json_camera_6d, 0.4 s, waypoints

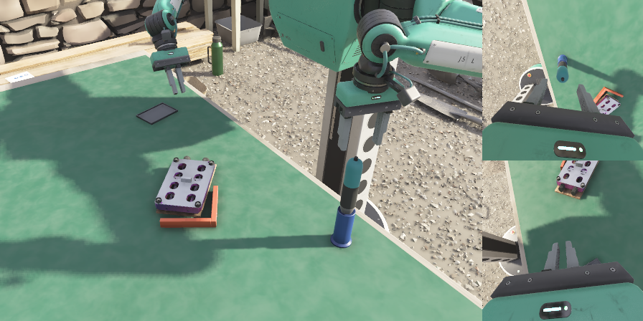R -190 -217 1384, 27 96 -1, -90 25 -35, 14. L 229 -39 872, 0 80 61, -97 15 -20, 62. Base. Camera 1527, 0 -80 -59
{"right": {"position": [-0.190, -0.217, 1.384], "rotation": [0.333, -0.106, -0.937, -0.902, 0.254, -0.349], "gripper": 0.014}, "left": {"position": [0.229, -0.039, 0.872], "rotation": [0.247, 0.587, -0.771, -0.969, 0.150, -0.197], "gripper": 0.062}, "base": [0.000, 0.000, 0.000]}

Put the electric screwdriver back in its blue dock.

{"done": true}
